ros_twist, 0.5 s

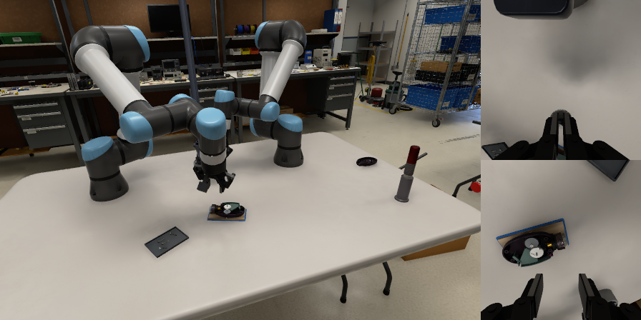R 396 -24 138, -41 5 -91, -54 -82 20, 42. L 174 27 108, 16 -23 -96, -4 97 -24, 5. Camera 1144 -149 581, -87 25 -43, 29 95 -4

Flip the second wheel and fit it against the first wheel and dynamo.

right_twist: {linear: {x: 0.023, y: -0.070, z: 0.054}, angular: {x: 0.53, y: 0.40, z: -0.09}}
right_gripper: {position: 0.042}
left_twist: {linear: {x: 0.096, y: -0.071, z: 0.076}, angular: {x: -0.52, y: -0.30, z: 0.21}}
left_gripper: {position: 0.000}
